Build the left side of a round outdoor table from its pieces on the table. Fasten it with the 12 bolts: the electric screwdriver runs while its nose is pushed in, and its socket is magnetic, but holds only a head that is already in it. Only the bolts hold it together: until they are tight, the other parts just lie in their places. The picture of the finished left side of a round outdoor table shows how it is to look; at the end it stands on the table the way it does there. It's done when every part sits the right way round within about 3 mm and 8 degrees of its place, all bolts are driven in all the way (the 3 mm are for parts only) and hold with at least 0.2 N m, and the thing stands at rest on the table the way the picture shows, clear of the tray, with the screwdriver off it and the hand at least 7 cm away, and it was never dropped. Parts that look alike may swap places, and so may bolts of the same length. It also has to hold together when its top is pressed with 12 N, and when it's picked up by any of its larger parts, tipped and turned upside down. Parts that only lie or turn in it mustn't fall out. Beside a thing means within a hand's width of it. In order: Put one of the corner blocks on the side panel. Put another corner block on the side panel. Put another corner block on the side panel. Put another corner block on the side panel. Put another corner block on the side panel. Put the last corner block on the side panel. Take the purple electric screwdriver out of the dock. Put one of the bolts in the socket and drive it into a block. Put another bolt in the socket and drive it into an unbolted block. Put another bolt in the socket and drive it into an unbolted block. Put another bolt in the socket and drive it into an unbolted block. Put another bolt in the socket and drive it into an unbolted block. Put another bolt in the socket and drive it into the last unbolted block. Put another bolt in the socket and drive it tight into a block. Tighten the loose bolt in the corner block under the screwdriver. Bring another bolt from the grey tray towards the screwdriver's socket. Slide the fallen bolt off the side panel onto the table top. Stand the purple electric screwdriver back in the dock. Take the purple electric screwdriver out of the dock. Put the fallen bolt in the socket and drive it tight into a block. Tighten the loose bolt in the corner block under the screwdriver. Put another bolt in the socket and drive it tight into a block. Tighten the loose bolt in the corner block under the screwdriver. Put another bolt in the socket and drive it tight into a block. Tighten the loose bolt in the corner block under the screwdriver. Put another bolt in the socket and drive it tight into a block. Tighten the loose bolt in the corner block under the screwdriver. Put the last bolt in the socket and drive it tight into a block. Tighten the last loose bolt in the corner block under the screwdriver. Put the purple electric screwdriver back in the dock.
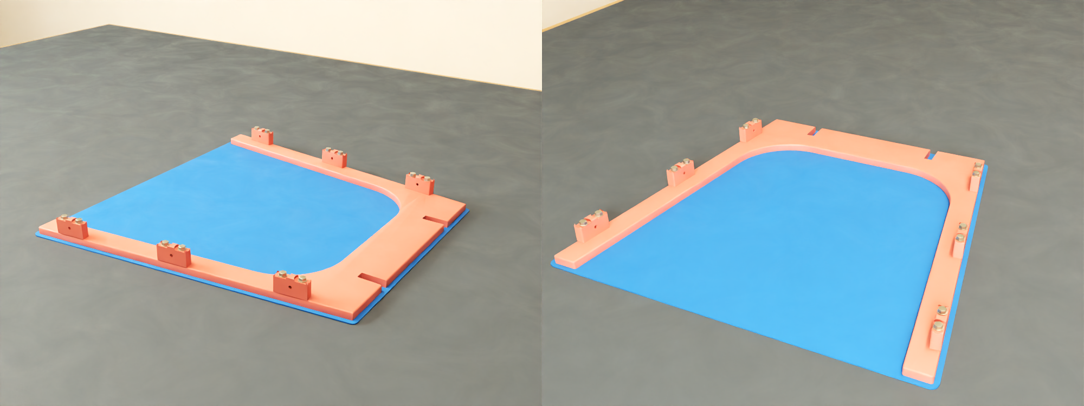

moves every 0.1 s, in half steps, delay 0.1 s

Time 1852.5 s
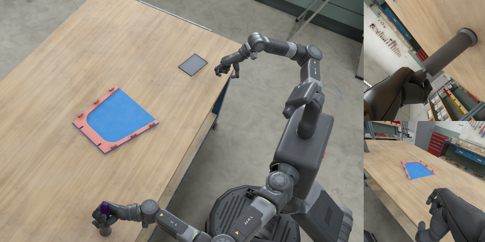C553 R597859581497594465400500509029t516517607i516577608m506543575r490540566l478539559e697837606 L462868395424510436562485423000t535437603i520464571m506466571r491470566l479471565e577839365

L503508500i501492485
L503506500m499491486
L503504500
L504504501
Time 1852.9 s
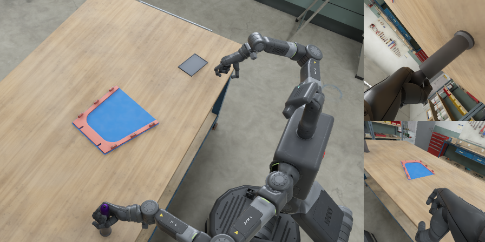C553 R597859581497594465400500509029t516517607i516577608m506543575r490540566l478539559e697837606 L462870395424510436562485423000t535437603i520464571m506466571r491470566l479471565e577840366

L503496500
hold
hold
L504494501m500492486
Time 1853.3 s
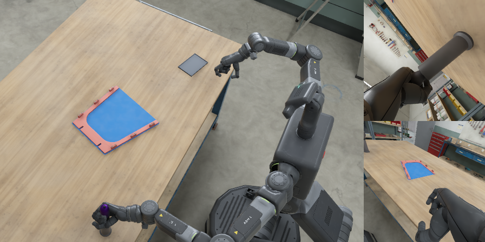C553 R597859581497594465400500509029t516517607i516577608m506543575r490540566l478539559e697837606 L461871395424510436562485423000t535437603i520465571m505466571r491470566l479471565e577840366

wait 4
L504492501
L504484501i502491486
L504474501
L503466500m501492486
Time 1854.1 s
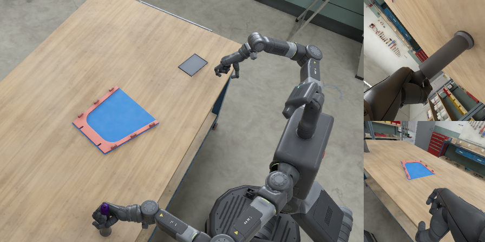C553 R597859581497594465400500509029t516517607i516577608m506543575r490540566l478539559e697837606 L462870395424510436562485423000t536437603i520465571m505466571r491470566l479471565e577840365

L503468500r498488489
L501474498
L500480500i501491487
hold
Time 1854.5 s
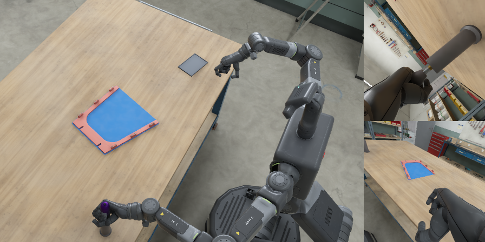C553 R597859581497594465400500509029t516517607i516577608m506543575r490540566l478539559e697837606 L462865395424510436562485423000t536437603i520465571m506466571r491470566l479471565e577838365

L502492501
L503494500
Lm500492485
L503494500
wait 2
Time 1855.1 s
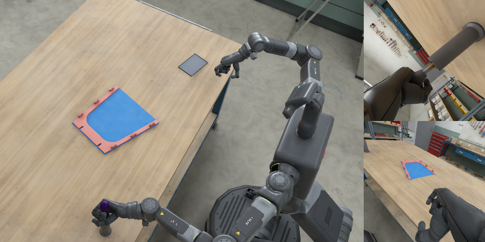C553 R597859581497594465400500509029t516517607i516577608m506543575r490540566l478539559e697837606 L462863395424510436562485423000t536437603i520465571m506466571r491470566l479471565e577838365

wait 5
Lm499492485
hold
hold
hold
L502500501
L500504503m500492485
L499506502
L500508500
L502508501i501491488r499488489
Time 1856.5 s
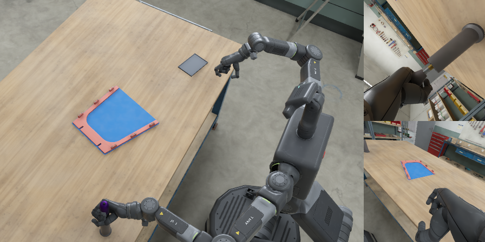C553 R597859581497594465400500509029t516517607i516577608m506543575r490540566l478539559e697837606 L461864395424510436562485423000t536437603i520465571m505466571r491470566l479471565e577839365

L503508503l499490480
L503506500
L503506500
L503506500i501491487
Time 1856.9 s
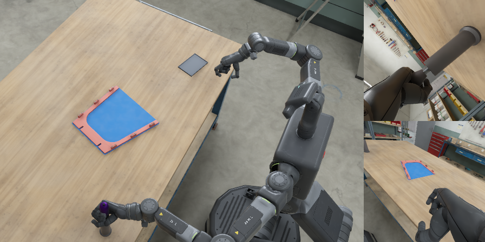C553 R597859581497594465400500509029t516517607i516577608m506543575r490540566l478539559e697837606 L461867395424510436562485423000t535437603i520464571m505466571r491470566l478471564e577839366

L502508501m501491486l500490481
L502508501
L502508501
L503504500
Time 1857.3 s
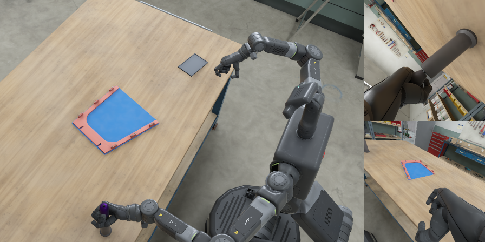C553 R597859581497594465400500509029t516517607i516577608m506543575r490540566l478539559e697837606 L461869395424510436562485423000t535437603i519464571m506466571r491470566l478471565e576840366

L503504500
L503502500
L503502500i501492486
L503502500m500491486
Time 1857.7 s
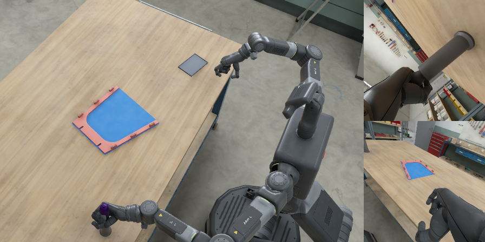C553 R597859581497594465400500509029t516517607i516577608m506543575r490540566l478539559e697837606 L461871395424510436562485423000t535437603i519464571m506466571r491470566l478471565e576840366

L503502500r498488490l501490481
L503502500
L503502500
L502502501
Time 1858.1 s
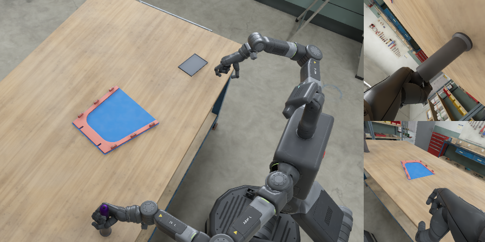C553 R597859581497594465400500509029t516517607i516577608m506543575r490540566l478539559e697837606 L461872395424510436562485423000t535437603i519464571m506466571r491470566l479471565e576841366

L503496500r499488490
hold
Lm499491486
Li502492486
